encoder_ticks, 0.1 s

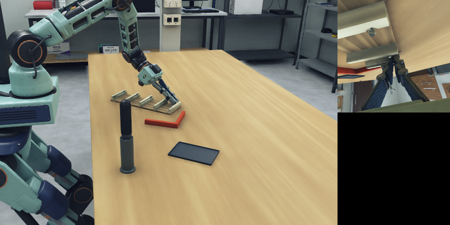R joints -19 60 31 97 -92 76 -36, 563 187 795, 56 -55 -62, 67 74 -5, 6. Torso joints 305. Base. Camera 230 -1149 1330, 21 89 -40, 97 -22 2
1830,2732,2402,3154,1005,2913,1643,6,305,0,0,2048

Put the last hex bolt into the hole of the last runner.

1830,2732,2402,3154,1006,2913,1643,21,305,0,0,2048
